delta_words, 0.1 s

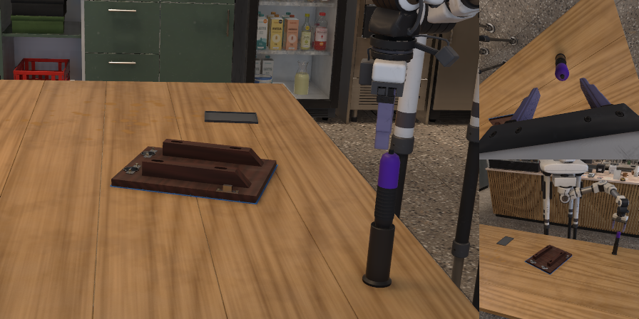R 242 341 1201, 0 100 0, -22 0 -97, 78. Base. Camera 591, 1 31 95, 100 -5 0

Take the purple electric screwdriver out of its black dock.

R right 14 down 17 near 9 ccw 2
